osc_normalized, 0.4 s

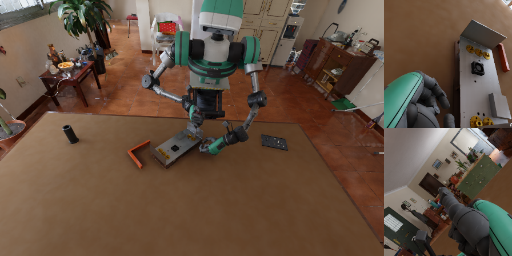R 483 -46 969, 48 87 6, 87 -49 9, 0, tips 67 94 79, 21 40 73, 5 34 62, -11 33 62, -28 43 72. L 513 -69 811, -61 -62 -50, -79 49 37, 1, tips 17 -35 106, 18 -59 108, 6 -43 74, -10 -41 66, -21 -39 59. Base. Camera 1157 -175 1515, -74 5 -68, 1 100 7

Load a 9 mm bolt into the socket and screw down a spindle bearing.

[0.002, 0.001, -0.013, 0.000, 0.000, 0.000, 1.00, 0.000, 0.000, 0.000, 0.000, 0.000, 0.000, 0.000, 0.000, 0.000, 0.000, 0.000, 0.000, 0.000, 0.000, 0.000, 0.000, 0.000, 0.000, 0.000, 0.000, 0.000, 0.98, 0.000, 0.000, 0.000, 0.000, 0.000, 0.000, 0.000, 0.000, 0.000, 0.000, 0.000, 0.000, 0.000, 0.000, 0.000, 0.000, 0.000, 0.000]
